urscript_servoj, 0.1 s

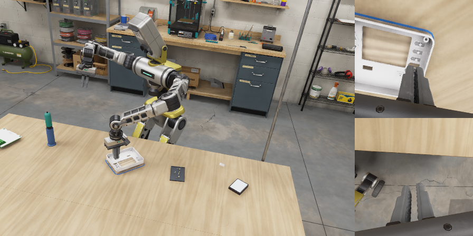R joints 113 71 -94 124 97 -93 7, 379 -278 264, 20 0 -98, 71 -69 15, 11. L joints 95 33 -117 75 101 -68 115, 532 215 70, 0 0 -100, 97 -24 0, 3. Torso joints 374. Base. Camera 1320 1203 1036, -69 -53 -49, -65 75 9
servoj([1.9722, 1.2366, -1.6437, 2.1686, 1.6880, -1.6278, 0.1233]) # right
rq_move(230) # right
servoj([1.6607, 0.5730, -2.0352, 1.3094, 1.7588, -1.1939, 2.0129]) # left
rq_move(247) # left
set_torso([0.374])
set_base([0.000, 0.000, 0.0000])

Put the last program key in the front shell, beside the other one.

servoj([1.9738, 1.2368, -1.6425, 2.1683, 1.6893, -1.6293, 0.1229]) # right
servoj([1.6378, 0.5477, -2.0305, 1.2926, 1.7520, -1.1756, 2.0376]) # left
rq_move(255) # left
set_base([0.000, 0.000, 0.0005])
